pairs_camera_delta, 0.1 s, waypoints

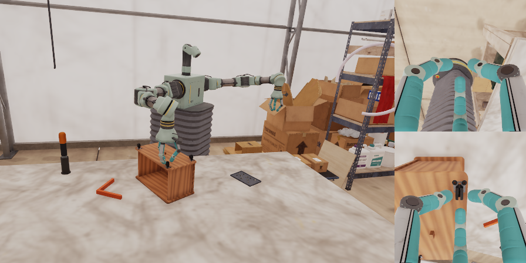R -137 123 1188, -6 95 32, -98 0 -19, 27, tips 0 -22 146, 19 11 146, -18 11 146. L 607 -174 2094, -6 95 31, 76 25 -60, 27, tips 0 21 146, 18 -11 146, -18 -11 146. Base. Camera 705, 6 -95 -31

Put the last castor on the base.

R: position x=+0 y=-13 z=-3 rotation rx=+0.1 ry=-0.3 rz=+0.0 grip=-1 thumb thumb_x=+0 thumb_y=+0 thumb_z=+0 index index_x=+0 index_y=+0 index_z=+0 middle middle_x=+1 middle_y=+0 middle_z=+0 | L: position x=+0 y=+0 z=+0 rotation rx=+0.2 ry=-0.6 rz=+0.0 grip=+1 thumb thumb_x=+0 thumb_y=+0 thumb_z=+0 index index_x=-1 index_y=+1 index_z=-1 middle middle_x=+0 middle_y=+0 middle_z=+0 | base forward=+0 left=+0 turn_left=+0.0
